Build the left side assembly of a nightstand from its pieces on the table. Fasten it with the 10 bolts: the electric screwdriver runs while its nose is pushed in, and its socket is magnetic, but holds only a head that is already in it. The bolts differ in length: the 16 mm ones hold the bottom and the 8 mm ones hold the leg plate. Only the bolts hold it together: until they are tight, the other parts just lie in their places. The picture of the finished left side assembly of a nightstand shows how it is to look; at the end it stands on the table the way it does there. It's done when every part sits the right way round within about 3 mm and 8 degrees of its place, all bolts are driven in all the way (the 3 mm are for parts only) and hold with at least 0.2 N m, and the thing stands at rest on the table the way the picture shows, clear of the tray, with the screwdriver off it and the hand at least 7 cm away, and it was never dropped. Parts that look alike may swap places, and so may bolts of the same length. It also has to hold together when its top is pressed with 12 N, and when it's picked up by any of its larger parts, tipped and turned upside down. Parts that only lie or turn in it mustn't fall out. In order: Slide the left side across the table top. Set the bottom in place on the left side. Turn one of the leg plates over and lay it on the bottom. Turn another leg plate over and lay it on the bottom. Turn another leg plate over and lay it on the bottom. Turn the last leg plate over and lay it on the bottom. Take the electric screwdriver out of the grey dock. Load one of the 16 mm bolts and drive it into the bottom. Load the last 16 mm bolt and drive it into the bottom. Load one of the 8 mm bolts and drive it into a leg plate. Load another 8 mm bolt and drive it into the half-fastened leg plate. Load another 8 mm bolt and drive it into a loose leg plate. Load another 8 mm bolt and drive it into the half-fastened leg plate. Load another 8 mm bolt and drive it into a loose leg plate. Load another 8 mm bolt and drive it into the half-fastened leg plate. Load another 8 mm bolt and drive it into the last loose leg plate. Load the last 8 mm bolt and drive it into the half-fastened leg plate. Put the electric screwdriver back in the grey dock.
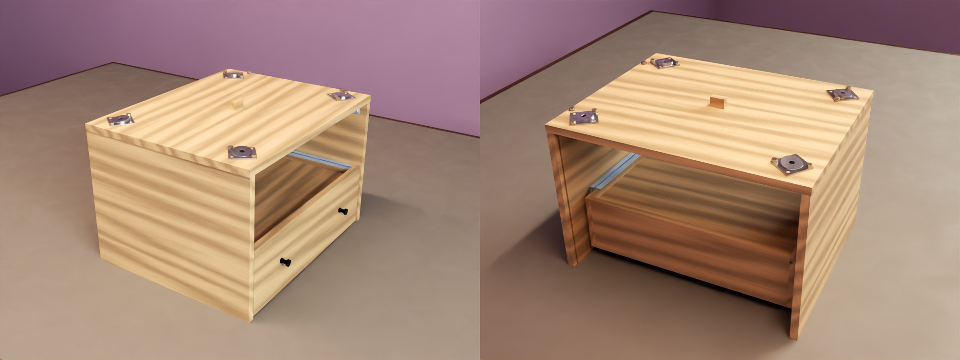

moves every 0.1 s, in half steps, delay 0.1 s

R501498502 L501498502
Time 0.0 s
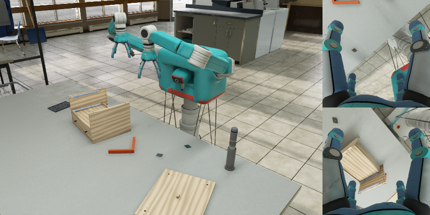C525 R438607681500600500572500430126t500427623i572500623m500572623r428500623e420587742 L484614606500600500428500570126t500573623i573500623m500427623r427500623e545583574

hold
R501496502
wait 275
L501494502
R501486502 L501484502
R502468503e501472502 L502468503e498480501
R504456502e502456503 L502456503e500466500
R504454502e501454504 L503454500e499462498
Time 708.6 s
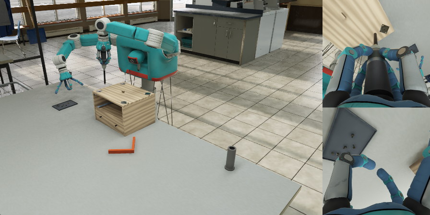C525 R341675701527594478560466427008t500489611i596500608m500511611r404500608e336608781 L416609644492600504444499417022t500516622i517500622m500480622r481500622e491573631

R482554495518462531500 L545486444t499475483i465505473m497532478r537505471
R486552497515472523500 L545488444498500497500t499475483i465505473m497532478r537505471
R492540498510484515500 L543488445498500497500t499475483i465505473m497532478r537505471
R498526501504492507500 L543490445496500498500t499475483i465505473m497532478r537505471
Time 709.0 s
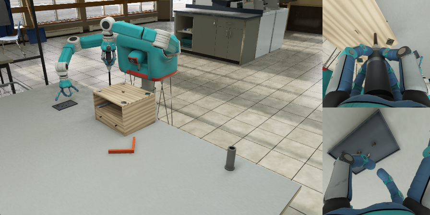C525 R335689700504600498586496450008t500489611i596500608m500511611r404500608e338611769 L427607630494600502443499418022t500516622i517500622m500480622r481500622e500573628

L543496445496500498500t499475483i465505473m497532478r537505471
R501500502 L543502445t499475483i465505473m497532478r537505471
R501498502498500501500 L544510447498500497500t499475483i465505473m497532478r537505471
L541516449t499475483i465505473m497532478r537505471
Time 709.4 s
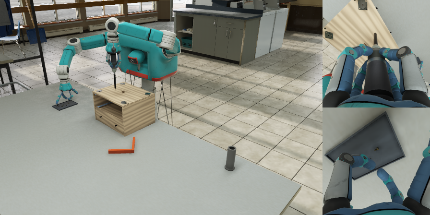C525 R334693700501600500588500453008t500489611i596500608m500511611r404500608e339613768 L436607618496600501443498418022t500516622i517500622m500480622r481500622e507574626

L535524458t499475483i465505473m497532478r537505471
L527532468499500498500t499475483i465505473m497532478r537505471e526512495
L519532478t499475483i465505473m497532478r537505471
L511524488t499475483i465505473m497532478r537505471
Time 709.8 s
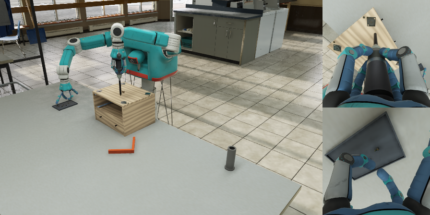C525 R334693700500600500588500453008t500489611i596500608m500511611r404500608e339613768 L443613608498600500443498418022t500516622i517500622m500480622r481500622e513577625

L505514497498500501500t499475483i465505473m497532478r537505471
L503504501t499475483i465505473m497532478r537505471
L502498503t499475483i465505473m497532478r537505471
Lt499475483i465505473m497532478r537505471
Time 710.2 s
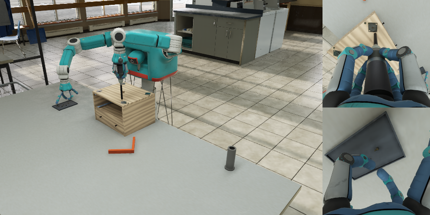C525 R334693700500600500588500453008t500489611i596500608m500511611r404500608e339613768 L445617606497600499443498418022t500516622i517500622m500480622r481500622e515579624

Lt499475483i465505473m497532478r537505471
Lt499475483i465505473m497532478r537505471
Lt499475483i465505473m497532478r537505471
Lt499475483i465505473m497532478r537505471
Lt499475483i465505473m497532478r537505471
Lt499475483i465505473m497532478r537505471
Lt499475483i465505473m497532478r537505471
Lt499475483i465505473m497532478r537505471
Lt499475483i465505473m497532478r537505471
Lt499475483i465505473m497532478r537505471
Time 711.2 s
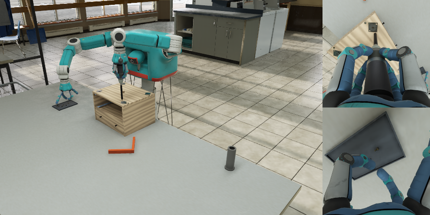C525 R334693700500600500588500453008t500489611i596500608m500511611r404500608e339613768 L445618606497600499443498418022t500516622i517500622m500480622r481500622e515579624

Lt499475483i465506473m497532478r537505471
Lt499475483i465506473m497532478r537505471
Lt499475483i465506473m497532478r537505471
Lt499475483i465506473m497532478r537505471
Lt499475483i465506473m497532478r537505471
Lt499475483i465506473m497532478r537505471
L499496498t499475483i465506473m497532478r537505471
L499496496t499475483i465506473m497532478r537505471
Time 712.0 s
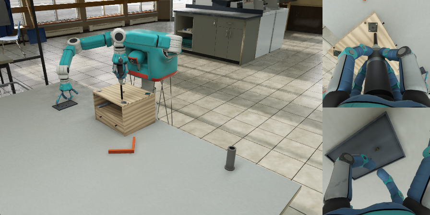C525 R334693700500600500588500453008t500489611i596500608m500511611r404500608e339613768 L445618606498600499443498418022t500516622i517500622m500480622r481500622e515579624

L498496494t499475483i465506473m497532478r537505471
L498496494t499475483i465506473m497532478r537505471
Lt499475483i465506473m497532478r537505471
Lt499475483i465506473m497532478r537505471
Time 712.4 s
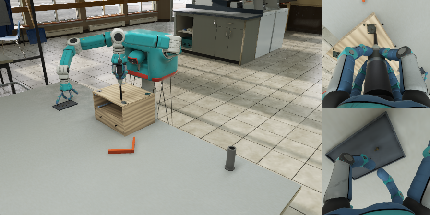C525 R334693700500600500588500453008t500489611i596500608m500511611r404500608e339613768 L444618604498600499443498418022t500516622i517500622m500480622r481500622e514579624

L503496501t499475483i465506473m497532478r537505471
L503498501t499475483i465506473m497532478r537505471
L501500502t499475483i465506473m497532478r537505471
L502500503t499475483i465506473m497532478r537505471
L502500503t499475483i465506473m497532478r537505471
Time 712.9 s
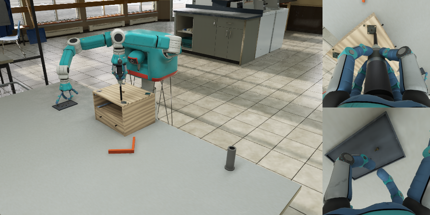C525 R334693700500600500588500453008t500489611i596500608m500511611r404500608e339613768 L444618604498600499443498418022t500516622i517500622m500480622r481500622e514579624

Lt499475483i465506473m497532478r537505471
L501500502t499475483i465506472m497532477r537505471
Lt499475484i465506473m497532478r537505472
L501502502t499476484i465506473m497532478r537505471
Li465506473m497532478r537505471
Lt499475483i465506473m497532478r537505471
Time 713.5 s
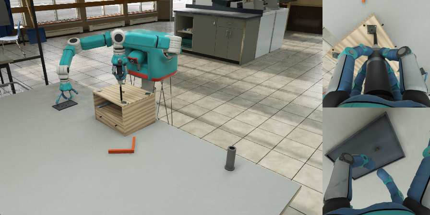C525 R334693700500600500588500453008t500489611i596500608m500511611r404500608e339613768 L444619605497600499443497418022t500516622i517500622m500480622r481500622e514579624

Lt499475483i465506473m497532478r537505472
Lt499475483i465506473m497532478r537505472
Lt499475483i465506473m497532478r537505471
Lt499475483i465506473m497532478r537505471
L501500502t499475483i465506473m497532478r537505471
L501506502t499475483i465506473m497532478r537505471
L501510502t499475483i465506473m497532478r537505471
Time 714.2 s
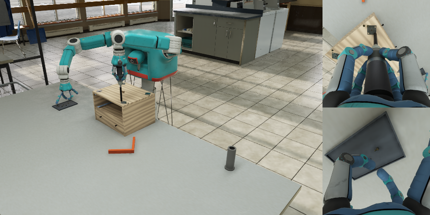C525 R334693700500600500588500453008t500489611i596500608m500511611r404500608e339613768 L444620604497600499443498418022t500516622i517500622m500480622r481500622e514580624

L500512500i465506473m497532478r537505471
Lt499475483i465506473m497532478r537505471
Lt499475483i465506473m497532478r537505471
Lt499475483i465506473m497532478r537505471
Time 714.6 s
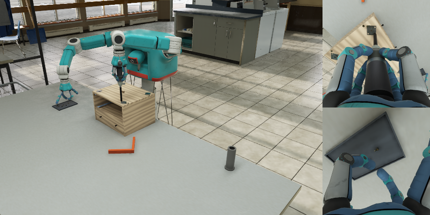C525 R334693700500600500588500453008t500489611i596500608m500511611r404500608e339613768 L444621604497600499443497418022t500516622i517500622m500480622r481500622e514580624

Lt499475483i465506473m497532478r537505471
Lt499475483i465506473m497532478r537505471
L503508501t499475483i465506473m497532478r537505471
Lt499475483i465506473m497532478r537505471
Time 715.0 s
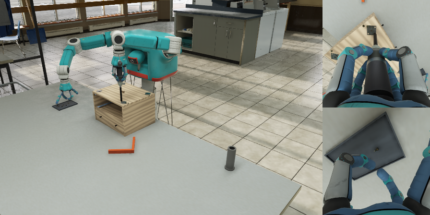C525 R334693700500600500588500453008t500489611i596500608m500511611r404500608e339613768 L444621604497600499443497418022t500516622i517500622m500480622r481500622e514580624

L501508502t499476483i465506473m497532478r537506471
Li465506473m497532478r537506472
L500510500t499475483i465506473m497532478r537505471
R500496500 Lt499476484i465506473m497532478r537505471
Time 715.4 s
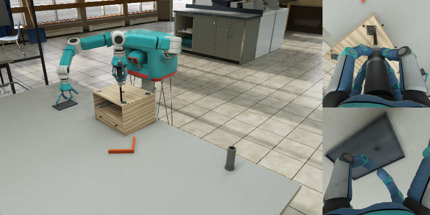C525 R334693700500600500588500453008t500489611i596500608m500511611r404500608e339613768 L444621605497600499443497418022t500516622i517500622m500480622r482500622e515580623

Lt499476484i465506473m497532478r537505471
L503508501t499476484i465506473m497532478r537505471
Lt499475483i465506473m497532478r537505471
Lt499476484i465506473m497532478r537506471
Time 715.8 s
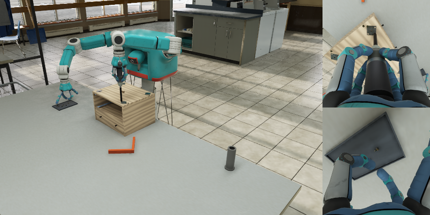C525 R334693700500600500588500453008t500489611i596500608m500511611r404500608e339613768 L444621605497600499443497418022t500516622i517500622m500480622r482500622e514580623

L500510500t499476484i465506473m497532478r537506471
Lt499476484i465506473m497532478r537506471
Lt499475483i465506473m497532478r537505471
Lt499475483i465506473m497532478r537505471
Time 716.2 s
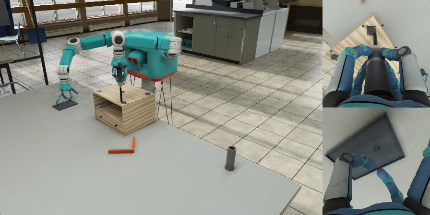C525 R334693700500600500588500453008t500489611i596500608m500511611r404500608e339613768 L444621604497600499443497418022t500516622i517500622m500480622r482500622e514581623

Lt499476484i465506473m497532478r537505471
L503510501t499476484i465506473m497532478r537506471
Lt499476484i465506473m497532478r537506471
Lt499476484i465506473m497532478r537506471
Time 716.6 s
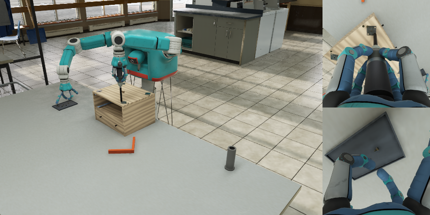C525 R334693700500600500588500453008t500489611i596500608m500511611r404500608e339613768 L444622604497600499443497418022t500516622i517500622m500480622r482500622e514581623

Lt499476484i465506473m497532478r537506471
Lt499476484i465506473m497532478r536506472
Lt499476484i465506473m497532478r537506472
Lt499476484i465506473m497532478r537506472
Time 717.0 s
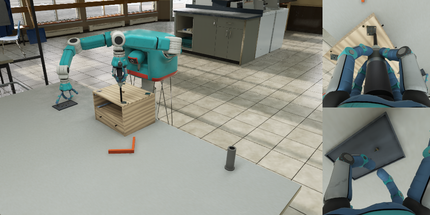C525 R334693700500600500588500453008t500489611i596500608m500511611r404500608e339613768 L444622604497600499443497418022t500516622i517500622m500480622r481500622e515581623

Lt499476484i465506473m497532478r537506471
R499502503 Lt499476484i465506473m497532478r537506472
R498508504 Lt499476484i465506473m497532478r537506472
R498516508 Lt499476484i465506473m497532478r537506472
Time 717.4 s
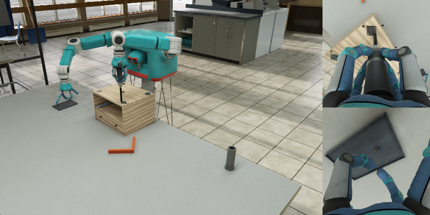C525 R334693700500600500588500453008t500489611i596500608m500511611r404500608e339614768 L444622604497600499443497418022t500516622i517500622m500480622r481500622e515581623

R498524511501498502500 Lt499476484i465506473m497532478r537506472
R498526511 Lt499476484i465506473m497532478r537506472
R498524508500498500500 Lt499476484i465506473m497532478r537506472
R499520506 Lt499476484i465506473m497532478r537506472
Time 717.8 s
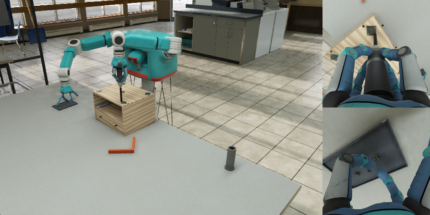C525 R333698702500600500589500454008t500489611i596500608m500511611r404500608e339616769 L444622604497600499443497418022t500516622i517500622m500480622r481500622e515581623

R499516503 Lt499476484i465506473m497532478r537506472
R500510500 Lt499476484i465506473m497531478r537506471
R500508500 Lt499476484i465506473m497531478r537506472
R500504500 Lt499476484i465506473m497531478r537506472
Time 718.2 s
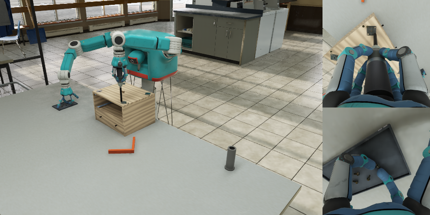C525 R333703703500600500589500454008t500489611i596500608m500511611r404500608e339619768 L444622604497600499443497418022t500516622i517500622m500480622r481500622e515581623

R502502499 Lt499476484i465506473m497531478r537506472
Lt499476484i465506473m497531478r537506472
Lt499476484i465506472m497531478r537506471
Rt500499501m500501501r501500501 Lt499476484i465506472m497531478r537506471
L500510500t499476484i465506473m497531478r537506472
Lt499476484i465506473m497531478r536506472
Rm500501502 Lt499476484i465506473m497531478r537506472
Rt500504501m500496501 Lt499476484i465506473m497531478r537506471
Rr499500500 Lt499476484i465506473m497531478r537506471
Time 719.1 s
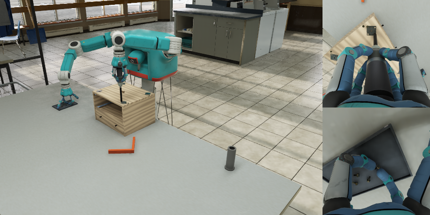C525 R333703703500600500589500454008t500489610i596500608m500511610r404500609e340619768 L444622605497600498443497418022t500516622i517500622m500480622r481500622e515581623

Rt500504500m500496500 Lt499476484i465506473m497531478r537506472
Rt500505500m500495500 Lt499476484i465506473m497531478r536506472
Rt500501500m500499500 Lt499476484i465506473m497531478r537506472
Rt500499500i500500501 Lt499476484i465506473m497531478r537506471
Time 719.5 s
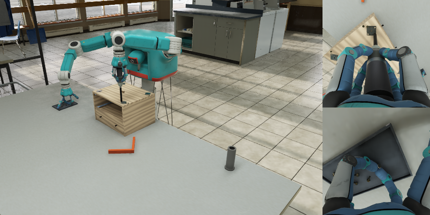C525 R333703703500600500589500454000t500494611i596500608m500506611r404500609e340619768 L444622605497600498443497418022t500516622i517500622m500480622r481500622e515581623

R501502502r501500500 Lt499476484i465506473m497531478r537506471
Ri498500502 Lt499476484i465506473m497531478r537506472
Ri497500503 Lt499476484i465506473m497531478r537506472
Rt500501500m500498499 Lt499476484i465506473m497531478r537506472
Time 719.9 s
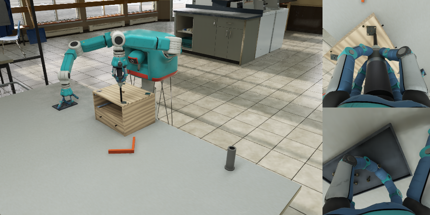C525 R333703703500600500589500454000t500494610i596500609m500506610r407500611e340619768 L444622604497600499443497418022t500516622i517500622m500480622r481500622e514581623

Rt500503498i496500503m500496497r501500500 Lt499476484i465506473m497531478r537506471
Rr502500502 Lt499476484i465506473m497531478r537506471
Ri496500503r503500502 Lt499476484i465506473m497531478r537506472
R499498503t500503498i495500504m500495497r504500503 Lt499476484i465506473m497531478r537506472
